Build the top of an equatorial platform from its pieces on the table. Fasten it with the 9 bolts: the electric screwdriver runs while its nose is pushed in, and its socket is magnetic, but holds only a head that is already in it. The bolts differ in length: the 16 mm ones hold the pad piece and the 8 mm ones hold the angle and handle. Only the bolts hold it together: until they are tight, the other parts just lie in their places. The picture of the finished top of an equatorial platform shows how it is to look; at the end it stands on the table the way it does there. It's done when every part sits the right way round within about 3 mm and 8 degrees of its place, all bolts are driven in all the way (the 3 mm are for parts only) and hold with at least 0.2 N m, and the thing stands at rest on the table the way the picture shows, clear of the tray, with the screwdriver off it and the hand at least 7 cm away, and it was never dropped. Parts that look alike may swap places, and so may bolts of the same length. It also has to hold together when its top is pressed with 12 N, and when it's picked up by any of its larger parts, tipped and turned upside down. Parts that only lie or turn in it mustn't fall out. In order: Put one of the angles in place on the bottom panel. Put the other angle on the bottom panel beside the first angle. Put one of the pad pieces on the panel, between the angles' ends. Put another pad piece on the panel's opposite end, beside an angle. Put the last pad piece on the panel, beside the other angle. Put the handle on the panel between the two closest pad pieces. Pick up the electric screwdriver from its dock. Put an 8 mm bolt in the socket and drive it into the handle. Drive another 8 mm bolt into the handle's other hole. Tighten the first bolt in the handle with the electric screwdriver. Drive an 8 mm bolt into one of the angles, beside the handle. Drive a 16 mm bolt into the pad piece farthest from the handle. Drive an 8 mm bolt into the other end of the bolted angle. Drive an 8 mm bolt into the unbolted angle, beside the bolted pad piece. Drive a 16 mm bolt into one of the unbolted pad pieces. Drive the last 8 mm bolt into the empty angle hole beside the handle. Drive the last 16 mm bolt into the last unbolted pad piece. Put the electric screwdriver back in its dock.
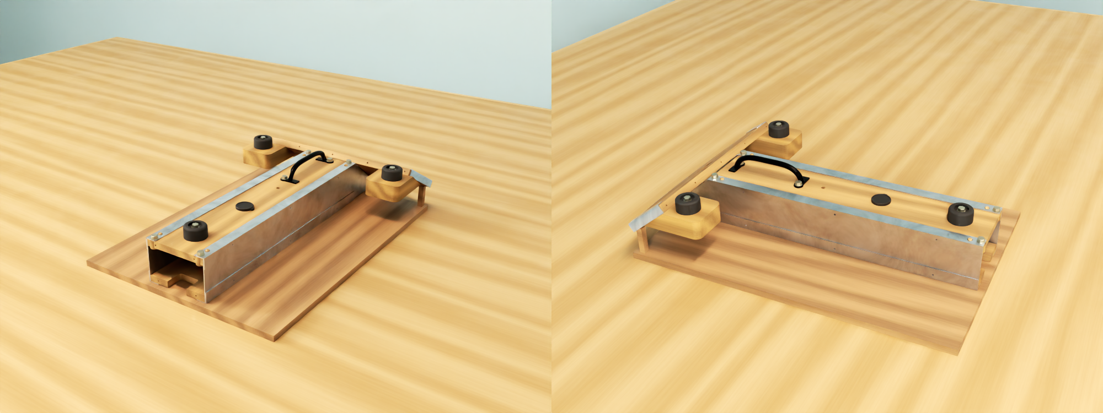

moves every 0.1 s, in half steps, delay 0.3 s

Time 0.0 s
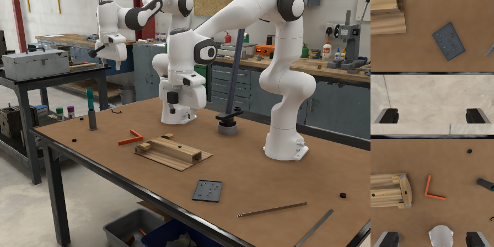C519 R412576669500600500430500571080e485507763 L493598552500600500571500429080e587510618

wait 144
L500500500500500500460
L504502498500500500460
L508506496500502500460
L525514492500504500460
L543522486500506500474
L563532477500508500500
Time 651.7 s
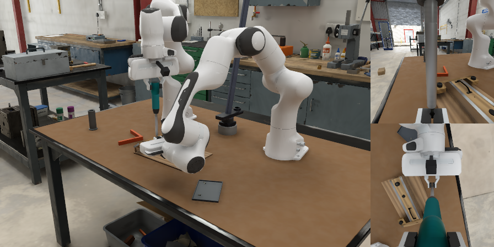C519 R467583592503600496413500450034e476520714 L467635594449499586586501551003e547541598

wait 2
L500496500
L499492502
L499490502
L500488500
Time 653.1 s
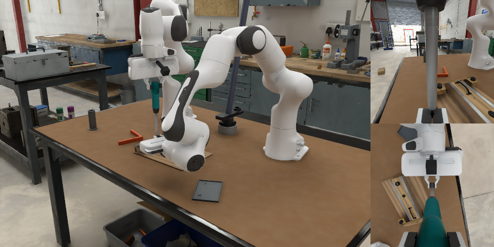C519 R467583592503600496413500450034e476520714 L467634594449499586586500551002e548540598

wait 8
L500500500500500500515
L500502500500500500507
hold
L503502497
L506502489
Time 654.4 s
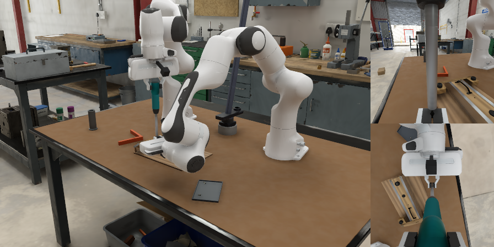C519 R467583593502600496413500450034e476520714 L467635594449499586586500551002e548541598

L513504475
L522506461
L530510452
L530508452e500514482
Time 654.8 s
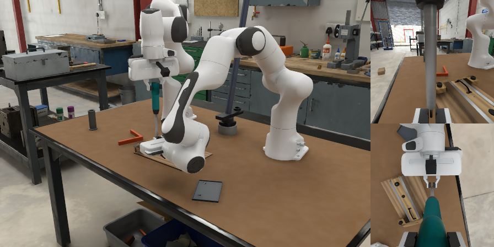C519 R468584592502600496413500450034e476520714 L467635593449499586586501551008e548541598

L520504467
L507502485
L503502497
hold
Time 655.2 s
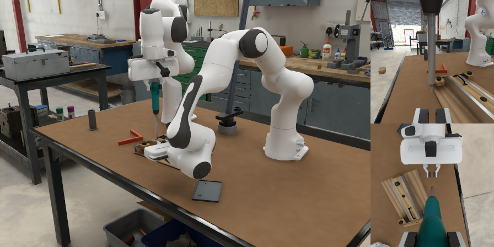C519 R467584593502600496413500450034e476520714 L473636583449499586586501551008e548544593

hold
hold
hold
hold
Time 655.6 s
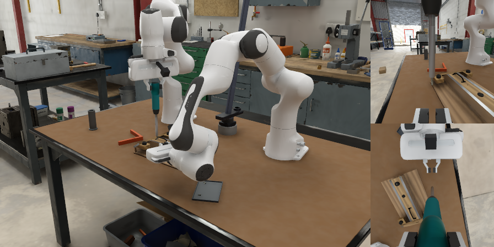C519 R467584592502600496413500450034e476520714 L474637582449499586586500551008e548544593

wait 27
R500498503 L500500500500500500504
R501498508 L501500498496500502500
R502500517 L504500495491502505500
R506504536 L510502488476502514500
R508506559 L517504480461502519500
R509508580 L520504473446504528500
R504510595 L524506468436506533500
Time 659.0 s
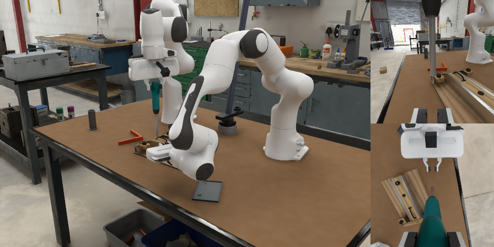C519 R468584594502600496413500450034e476519716 L474637582449501586586504551012e548543593

R508510603 L528506466432508535500
R511510605 L528506463431512533500
R514510605 L528506463428520531500e520462535
R511510605 L529506462427526528500
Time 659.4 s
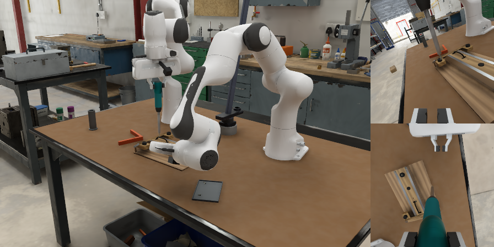C519 R469586610502600496413500450034e477512730 L478638576449522583583538541012e552537597

R511508605 L530504460428530524500
R511510605 L533506460430534522500
R511510605501500498500 L532506462432540519500
R511512603 L533508460433546515500
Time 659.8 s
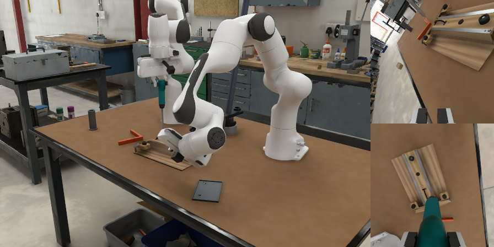C519 R472589635502600496413500450034e478506756 L485640567451553569570571495012e558527604

R510516594 L531508463437550510500
R509520583 L531508463439552504500
R507526560 L532506462445556501500
R503530537 L534504463447560498500e503492521
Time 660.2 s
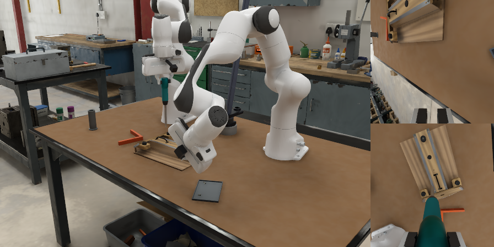C519 R474592654503600495413500451034e480508772 L491641559459574553553567447012e561523608

R502534517 L535506461453562494500
R501530506500500500500 L532506462458564488500
R500522500 L532510462462562484500
R500512500 L527512465464560483500
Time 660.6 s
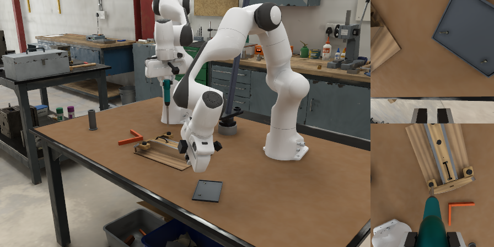C519 R475598668503600496413500451034e480511784 L499642550477593529514533407012e564520613

R500506500 L524520471470550486500
L518530478478536489500
L510544491485522493500
L505556497493510496500
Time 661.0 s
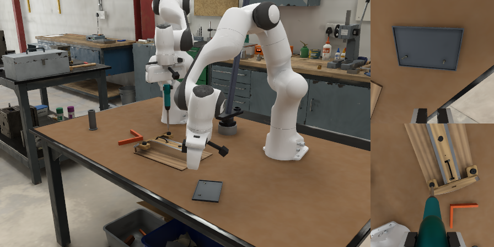C519 R476603669503600496413500451034e480510783 L505643542495599509472507404012e562521614

L503560500e461532494
L501558498
L500552500
L503546500
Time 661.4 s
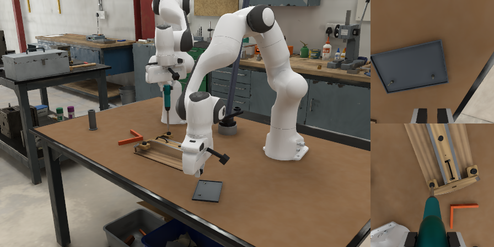C519 R476603669503600496413500451034e480510783 L507653540500600500458500409012e555526613

L502532501
L502520501
L500508500
hold
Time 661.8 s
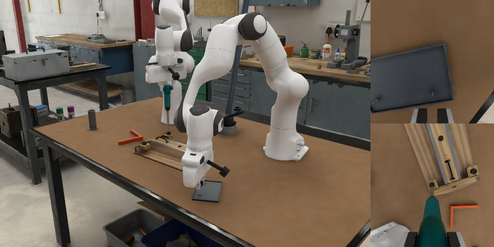C519 R476603669503600496413500451034e480510783 L507664540500600500459500409012e550532610

L500500500
hold
hold
hold
